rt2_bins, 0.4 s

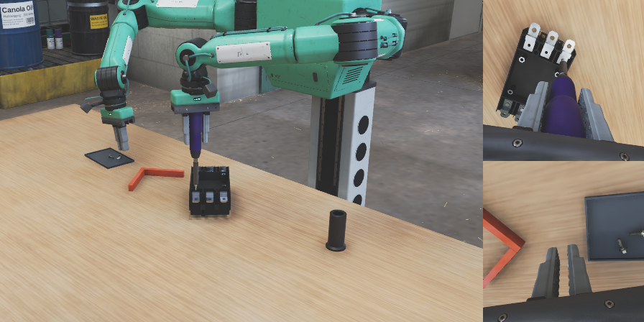R 546 -339 831, -4 16 -99, -4 -99 -16, 10. L 617 63 974, 1 0 -100, 87 -50 0, 35. Camera 1588 1117 1479, -68 -63 -37, -68 73 1

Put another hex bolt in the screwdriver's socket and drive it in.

0 115 92 115 107 121 179 231 127 128 128 128 128 128 254
